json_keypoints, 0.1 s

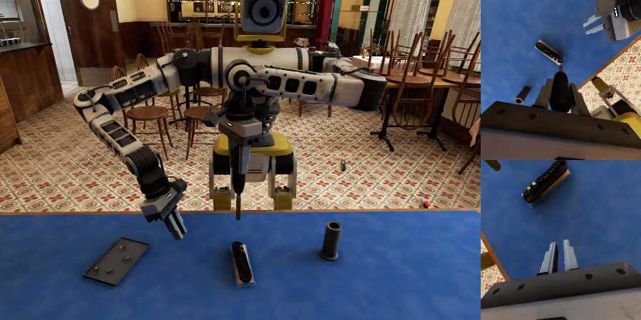R 403 -222 76, 13 38 -92, 95 -31 1, 13. L 387 -72 262, 0 0 -100, -86 -50 0, 31. Base. Camera 1024 -98 588, -90 4 -44, 4 100 2
{"right": {"points": [386.6, -267.1, 186.0, 386.9, -216.9, 75.8, 418.3, -227.3, 76.1]}, "left": {"points": [386.8, -71.5, 382.1, 365.0, -85.0, 262.1, 409.4, -59.2, 262.1]}, "base": [0.0, 0.0, 0.000]}

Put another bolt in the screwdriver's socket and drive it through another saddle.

{"right": {"points": [407.6, -298.7, 187.0, 395.9, -271.4, 69.6, 428.5, -276.3, 69.8]}, "left": {"points": [379.1, -74.2, 384.1, 370.5, -79.8, 264.1, 387.8, -69.7, 264.1]}, "base": [-0.1, 0.0, 0.000]}
